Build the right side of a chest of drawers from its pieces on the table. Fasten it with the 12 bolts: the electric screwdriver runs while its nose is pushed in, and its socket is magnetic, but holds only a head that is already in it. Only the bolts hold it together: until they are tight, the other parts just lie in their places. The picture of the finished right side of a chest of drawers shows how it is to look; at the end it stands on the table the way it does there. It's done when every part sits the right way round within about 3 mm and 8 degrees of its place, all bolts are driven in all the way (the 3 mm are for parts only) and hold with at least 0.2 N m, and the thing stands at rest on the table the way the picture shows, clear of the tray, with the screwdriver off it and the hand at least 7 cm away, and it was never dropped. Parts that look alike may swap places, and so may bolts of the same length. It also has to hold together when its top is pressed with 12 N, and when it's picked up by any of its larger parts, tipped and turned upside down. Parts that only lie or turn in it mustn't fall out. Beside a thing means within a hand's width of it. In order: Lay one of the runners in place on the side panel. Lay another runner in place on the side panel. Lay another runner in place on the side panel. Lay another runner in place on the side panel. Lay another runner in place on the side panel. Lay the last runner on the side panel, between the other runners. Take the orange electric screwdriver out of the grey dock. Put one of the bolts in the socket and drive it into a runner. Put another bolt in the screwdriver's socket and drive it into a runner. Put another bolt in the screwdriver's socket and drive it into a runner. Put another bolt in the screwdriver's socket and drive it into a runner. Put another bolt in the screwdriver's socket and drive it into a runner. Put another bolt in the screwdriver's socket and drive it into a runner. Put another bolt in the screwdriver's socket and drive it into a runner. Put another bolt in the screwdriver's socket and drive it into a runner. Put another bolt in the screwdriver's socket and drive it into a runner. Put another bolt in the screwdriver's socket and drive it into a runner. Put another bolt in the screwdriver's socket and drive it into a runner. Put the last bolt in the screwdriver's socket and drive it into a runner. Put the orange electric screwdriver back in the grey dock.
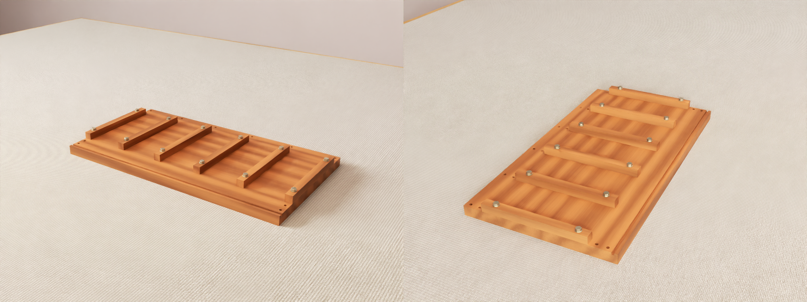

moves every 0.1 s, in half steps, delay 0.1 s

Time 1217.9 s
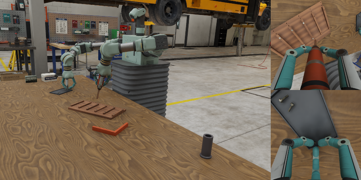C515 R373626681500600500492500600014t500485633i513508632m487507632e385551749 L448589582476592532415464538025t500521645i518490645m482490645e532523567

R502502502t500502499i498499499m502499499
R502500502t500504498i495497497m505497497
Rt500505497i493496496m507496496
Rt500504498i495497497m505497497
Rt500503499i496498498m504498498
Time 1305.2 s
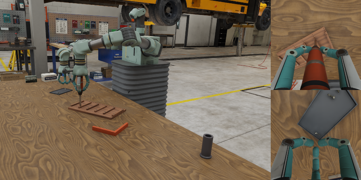C515 R364617688500600500404500528014t500485633i513508633m487508632e385544754 L419597578497600499410498544025t500520645i517490645m482490645e488516582

hold
L504508502
hold
Lm539515469
hold
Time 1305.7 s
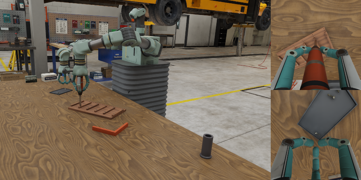C515 R364617688500600500404500528014t500485633i513508633m487508632e385544754 L419597578497600499410498544025t500520645i516488645m481491645e488517582

Li465522469
hold
hold
hold
hold
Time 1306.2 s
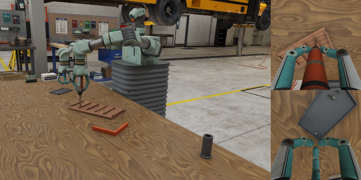C515 R364617688500600500404500528014t500485633i513508633m487508632e385544754 L419597578497600499410498544025t500521645i516489645m481491645e488516582

Lm539515469
hold
hold
L504504502
L504496502
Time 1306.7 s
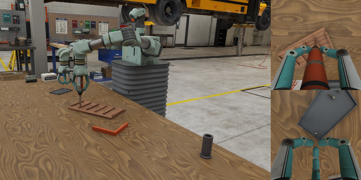C515 R364617688500600500404500528014t500485633i513508633m487508632e385544754 L419597578497600499410498544025t500521645i516489645m481490645e488516582

L504492500i465522469m539514469
L506492499504500502500
L508494495508500505500
L511496489513500509500
L515498485517502512500
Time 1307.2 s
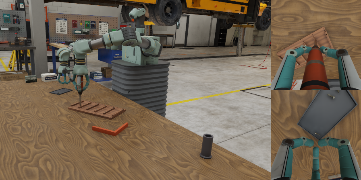C515 R364617688500600500404500528014t500485633i513508633m487508632e385544754 L419596577496600501410496544025t500521645i517489645m482490645e489516581

L516498481521502514500i465522469
L518500479521500514500
L518500479523500514500
L518500479523500514500
L516500479523500514500
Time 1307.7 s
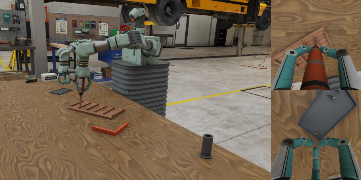C515 R364617688500600500404500528014t500485633i513508633m487508632e385544754 L421596574489599513411484543025t500521645i517490645m482490645e496520576

L516500479521500514500
L516500481519500514500
L514498483517500514500
L513496487515500511500
L509492489511500509500
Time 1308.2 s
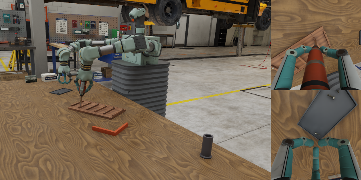C515 R364617688500600500404500528014t500485633i513508633m487508632e385544754 L424597570479594527414470540025t500521645i517490645m482490645e503525572

L509486493509500507500
L506480497
L504472500i465522470
L504468500i465522469
L502464502
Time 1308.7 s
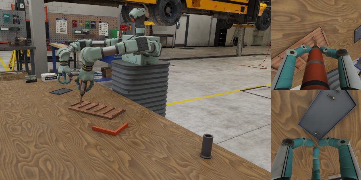C515 R364617688500600500404500528014t500485633i513508633m487508632e385544754 L425595569476592532415464538025t500521645i517490645m482490645e506527571

L502464502
L502470502
L502476502
L502484502
hold
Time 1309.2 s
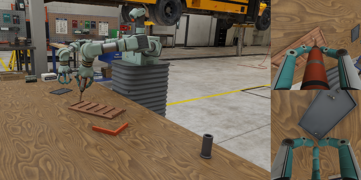C515 R364617688500600500404500528014t500485633i513508633m487508632e385544754 L425590569476592532415464538025t500521645i517490645m482490645e506524571

hold
hold
hold
hold
hold
hold
hold
hold
hold
hold
hold
hold
hold
hold
Lm539515469
hold
hold
hold
hold
hold
hold
hold
hold
hold
hold
hold
hold
hold
hold
hold
hold
hold
Li464521469
hold
Li465521470
hold
hold
hold
hold
hold
hold
hold
hold
hold
hold
hold
hold
hold
hold
hold
hold
hold
hold
Li464521470
hold
hold
hold
hold
hold
hold
hold
hold
hold
hold
hold
hold
Lm538516469
hold
hold
hold
hold
hold
hold
hold
hold
Li464520470
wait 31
Li465521470
hold
hold
hold
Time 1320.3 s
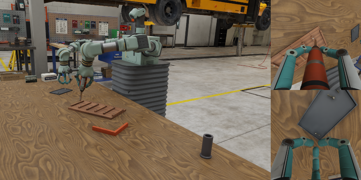C515 R364617688500600500404500528014t500485633i513508633m487508632e385544754 L424589569476592532415464538025t500521645i517490645m482490645e506524571

hold
hold
hold
hold
hold
hold
hold
hold
hold
hold
hold
hold
hold
hold
hold
hold
hold
hold
hold
hold
hold
hold
hold
hold
hold
hold
hold
hold
hold
hold
hold
hold
hold
hold
hold
hold
hold
hold
hold
hold
hold
hold
Li464520470
hold
hold
hold
hold
hold
hold
hold
hold
hold
hold
hold
hold
hold
hold
hold
hold
hold
hold
hold
hold
hold
hold
hold
hold
hold
hold
hold
hold
hold
hold
hold
hold
hold
hold
hold
hold
hold
hold
hold
hold
hold
hold
hold
Li465521470
hold
hold
hold
hold
hold
hold
hold
hold
hold
hold
hold
hold
hold
Li465520470
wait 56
Lm539516468
hold
hold
hold
hold
hold
hold
hold
hold
hold
hold
hold
hold
hold
hold
hold
hold
hold
hold
hold
hold
hold
hold
hold
hold
hold
hold
hold
hold
hold
hold
hold
hold
hold
hold
hold
hold
hold
hold
hold
hold
hold
hold
hold
R502500500
R502506498500502502500
R505520490500504502500
R505534484500506500500
R506542480500508500500
R506542482
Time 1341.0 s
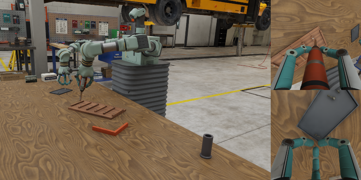C515 R365620687500600501405500530014t500485633i513508633m487508632e385546753 L425589569476592532415464538025t500521645i517490645m482490645e506524571

R505534490
R504522496
R502512500
R502506502t500503500i498498500m503498500
R502502502500502500500t500502499i497498498m502499499
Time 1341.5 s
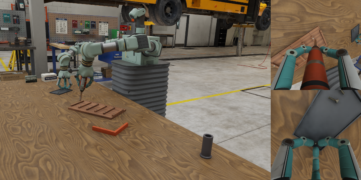C515 R365626684500600501405500532014t500485633i513508633m487508632e385550750 L424589569476592532415464538025t500521645i517490645m482490645e506524571

Rt500504498i495497497m505497498
Rt500505497i493496495m506496496
Rt500503499i496498498m503498498
Rt500503499i496498498m504498498
Rt500503499i497498499
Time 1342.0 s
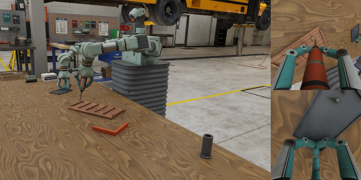C515 R365627684500600501406500533001t500491630i507504629m492504629e385550750 L424589569476592532415464538025t500521645i517490645m482490645e506524571

hold
Rt500501500i499499500m501500500
Rt500501500
R502498500500502500500
R505498494500516500500m502499500
R507500489500534500500i498499500
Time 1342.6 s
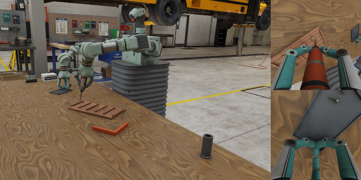C515 R365627684500600501406500533000t500491631i506503630m492504630e385550750 L425589569476592532415464538025t500521645i517490645m482490645e506524571

R507500485498548500500
R508502483500554500500t500502499m502499499
R510502481500556500500
R510502481500556500500
R510502481500556500500
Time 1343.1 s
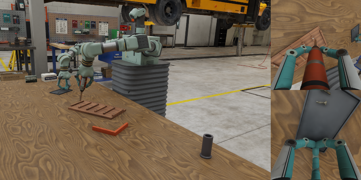C515 R366627681500600500418500558000t500491631i506503630m493504631e385552748 L425589569476592532415464538025t500521645i517490645m482490645e506524571

R510502483500554502500
R507502487500540502500
hold
R504502498500510500500t500501500i499500500m501500500
Rt500499500i501500500m499500500
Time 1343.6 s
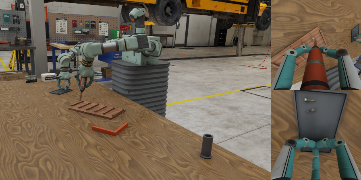C515 R367627678500600500440500580000t500491631i506503630m493504630e385554745 L425589569476592532415464538025t500521645i517490645m482490645e506524571

Rt500497500i502501500m498501500
Rt500496500i503502500m497502500
Rt500496500i503502500m497502500
Ri503502501m497502501
Rt500498501i503502502
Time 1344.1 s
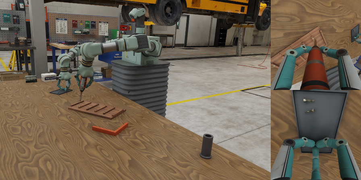C515 R368627678500600501442500581007t500488631i509505630m490505630e385554745 L424589569476592532415464538025t500521645i517490645m482490645e506524571

Ri503502502m498501502
R500494502t500499501
R500492502m499501501
R500484504500494500500
R502478504500482500500
R499474508500454500500
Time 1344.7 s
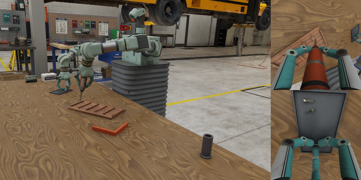C515 R367627678500600501441500581013t500486633i512507632m487507632e385553745 L425589569476592532415464538025t500521645i517490645m482490645e506524571

R497478512500426500500
R493482513500400500500
R493486515500386500500
R491488515500384500500
R493490515500390500500
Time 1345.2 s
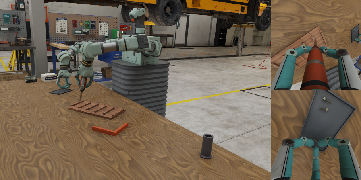C515 R366623680500600501411499545013t500485633i513507632m487507632e385549746 L425589569476592532415464538025t500521645i517490645m482490645e506524571

R495492512500414500500
R497494508500442500500
hold
hold
R500496502500496500500
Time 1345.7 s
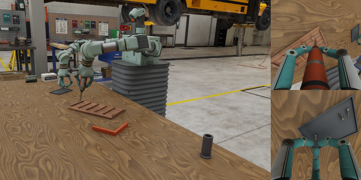C515 R365622681499600501400500492013t500485633i513507632m487507632e384545747 L425589569476592532415464538025t500521645i517490645m482490645e506524571

hold
hold
R502498502
hold
hold
hold
hold
hold
hold
hold
hold
hold
hold
hold
hold
hold
hold
hold
hold
hold
hold
Lm538517468
hold
hold
hold
hold
hold
hold
hold
hold
hold
hold
hold
hold
hold
hold
hold
hold
hold
hold
hold
hold
hold
hold
hold
hold
hold
Li465520471
hold
hold
hold
hold
hold
hold
hold
hold
hold
hold
hold
hold
Lt500475486
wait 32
Lm539516468
R502500502
R504502500
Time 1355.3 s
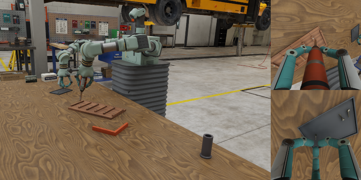C515 R365622681500600501401500490013t500485633i513507632m487507632e384545747 L425589569476592532415464538025t500521645i517490645m482490645e506524571

R504512500
R504522498
R504528498
R502526498
R502518500
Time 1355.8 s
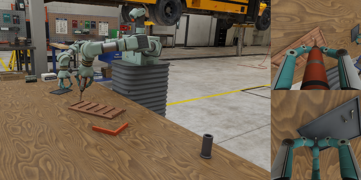C515 R365626681500600501400500490013t500485633i513507632m487507632e385547746 L425589569476592532415464538025t500521645i517490645m482490645e506524571

R502512500
R502508502
hold
R502504502t500499501i501500501
Rm499501501
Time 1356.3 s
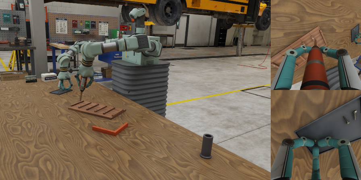C515 R365628681499600501401499490013t500486632i512507632m487507632e385548745 L425589569476592532415464538025t500521645i517490645m482490645e506524571

hold
Rt500502500i498499499m502499499
Rt500504498i495497497m505497497
R502504502t500505498i493496496m507496496
hold
Rt500502499m504498498
Rt500502500i497498499
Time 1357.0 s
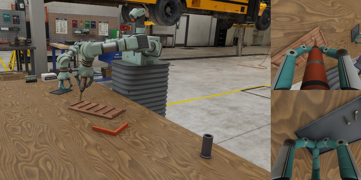C515 R365628681500600501401500490002t500490629i507504629m493504629e385549745 L424589569476592532415464538025t500521645i517490645m482490645e506524571

Rt500500502i499500501m501500501
hold
R502500502t500500501i499499500
Rt500501501m502500500
Rt500501500i498499499
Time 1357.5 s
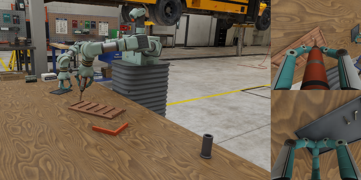C515 R365628681499600501401500490001t500491630i507504630m493504630e385549745 L425589569476592532415464538025t500521645i517490645m482490645e506524571

hold
Rm502499499
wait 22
R502500502 L503494506
R502496502 L503494516502498500500e496496502
R502486502e500504498 L502492542506496501500m538517468
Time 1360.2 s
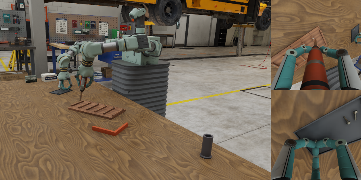C515 R365628681499600501401500490001t500492630i507504630m493504630e385549745 L425589569476592532415464538025t500521645i517490645m482490645e506524571

R504474502498500498500 L502490572508494503500
R512456501494500495500 L501486604512492503500
R526442498489502493500 L501484627514490505500e518494496
R555446495477502484500 L500482641518488504500
R583458489464504477500 L501484647518488504500
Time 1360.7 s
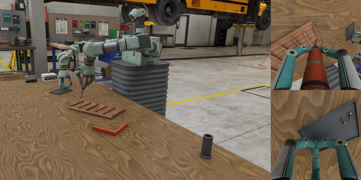C515 R367623680501600499401501490001t500491631i507504630m493504630e385547748 L424588582473589536414461533025t500521645i517490645m482490645e510523570

R608478485453502468500 L501484649520488504500
R624488483445504463500 L499484650520488504500
R630494481441504461500 L499484648520488504500
R630496483443504461500 L499486648520488502500
R620496484447504463500 L501486647520488502500e465494511
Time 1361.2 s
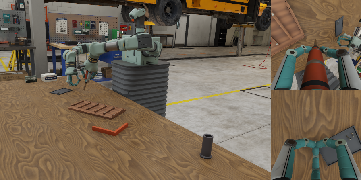C515 R387618676520593470402518489001t500491631i507504630m493504630e387554763 L424586611468584544413456521025t500521645i517490645m482490645e511523570

R602496487455502468500 L501488645520490502500
R573496490468502477500 L500488643518490502500
R545498496481502486500 L498492636518490502500
R522500498491500493500 L495502622516492501500
L491514602512494501500
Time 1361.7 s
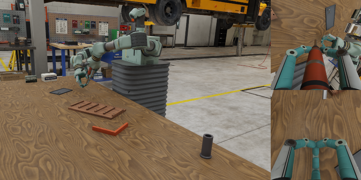C515 R405618673536576446407532484001t500491631i507504630m493504630e392565775 L423584639464578551412453509025t500521645i517490645m482490645e503521573

L487526577
L485534555
R502496500 L487532537
L492524523e471510514
L495512514
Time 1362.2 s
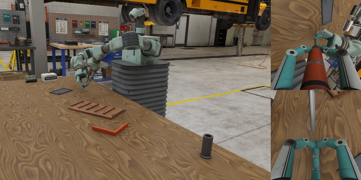C515 R406618673537574444407534483001t500491631i507504630m493504630e393566775 L420589655462575554412453504025t500521645i517490645m482490645e492522578

L499504506
L502500502
hold
hold
hold
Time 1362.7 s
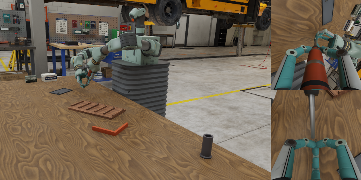C515 R406618673537574444407534483001t500491631i507504630m493504630e393566775 L419591656462575555412453504025t500521645i517490645m482490645e490522579

hold
hold
hold
hold
hold
hold
hold
hold
hold
hold
hold
Li464519471
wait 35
L502496500
L500498500
L496500500
L494502499
L492504499
hold
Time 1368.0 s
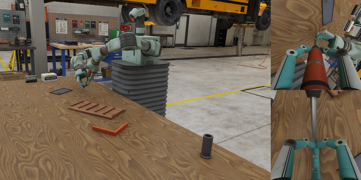C515 R406618673537574444407534483001t500491631i507504630m493504630e393566775 L418592656462575555412453504025t500521645i517490645m482490645e489523579

R502496500 L498502500
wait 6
Li465520471
hold
hold
hold
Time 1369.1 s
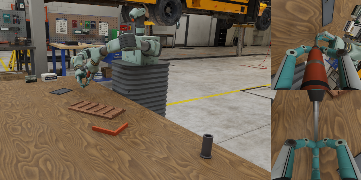C515 R406618673537574444407534483001t500491631i507504630m493504630e393566775 L417593656462575555412453504025t500521645i517490645m482490645e488524580

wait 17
L502498502
L500500504
L499500506
L500500504m538517469
hold
hold
hold
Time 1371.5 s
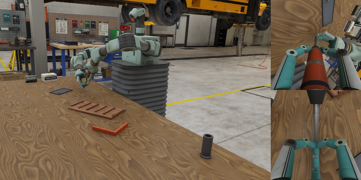C515 R406618673537574444407534483001t500491631i507504630m493504630e393566775 L416594657462575554412453504025t500521645i517490645m482490645e487524580

hold
L504494500
L504492498
L506490497
L506488497
L506490497
hold
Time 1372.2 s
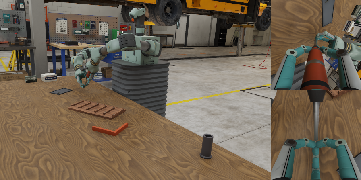C515 R406618673537574444407534483001t500491631i507504630m493504630e393566775 L417593656462575554412453504025t500521645i517490645m482490645e488524580

Li464519471
hold
hold
hold
hold
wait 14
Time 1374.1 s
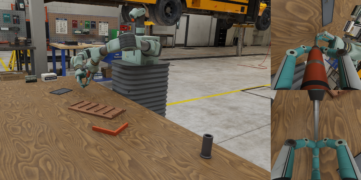C515 R406618673537574444407534483001t500491631i507504630m493504630e393566775 L417593656462575554412453504025t500521645i517490645m482490645e488524580

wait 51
Lt500475485
hold
hold
hold
hold
hold
hold
hold
hold
hold
hold
hold
hold
hold
hold
hold
hold
hold
hold
hold
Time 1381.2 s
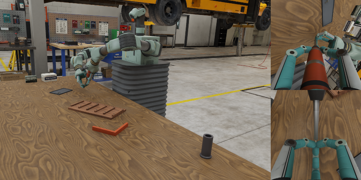C515 R406618673537574444407534483001t500491631i507504630m493504630e393566775 L417593656462575554412453504025t500521645i517490645m482490645e488524580

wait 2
R504498500i499499500m501500500
Ri499500500m501500500
Rt500499500i501501500m499501500
Rt500497500i503501500m498501500 L504494498
Rt500495501i504502501m496502501 L504490496
L509484491
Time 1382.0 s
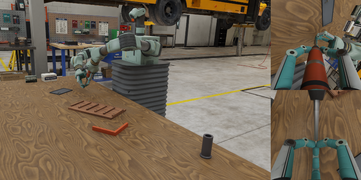C515 R406618673537574444407534483004t500490631i509505631m492504630e393566775 L417592656462575554412453504025t500521645i517490645m482490645e488524580

R502498498m497502501 L514476479498500500500
Rt500498501i502501501m498502501 L520470460490502497500
Ri502501501m498501501 L524468436482506494500
R502498500 L524468410469510489500
R500500502500502500500m499501501 L526472390461512485500
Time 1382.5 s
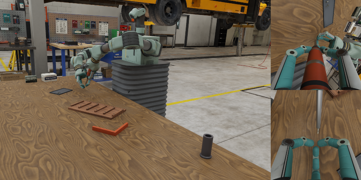C515 R406618673537574444407534483012t500485632i512507632m488507632e393566775 L419589649464578551411454508025t500521645i517490645m482490645e493521578

R495504506502502500500 L527474376454516480500
R483508507508508499500 L528476368452516478500e513432517
R465508505520518498500 L528476366450518478500
R444502497533532495500 L528476364450518476500
R423492483549550492500 L530478366450520474500
